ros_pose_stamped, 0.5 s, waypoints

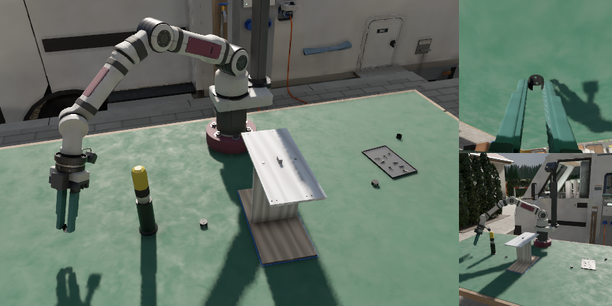R 347 -502 71, 35 -26 -90, 59 81 0, 19. Camera 1079 -308 745, -78 22 -58, 27 96 0
pose: {position: {x: 0.3467, y: -0.5025, z: 0.0706}, orientation: {x: 0.302, y: 0.927, z: -0.070, w: 0.210}}
gripper: {position: 0.0189}

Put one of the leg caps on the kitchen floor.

pose: {position: {x: 0.4003, y: -0.3920, z: 0.1888}, orientation: {x: 0.064, y: 0.964, z: -0.005, w: 0.260}}
gripper: {position: 0.0000}
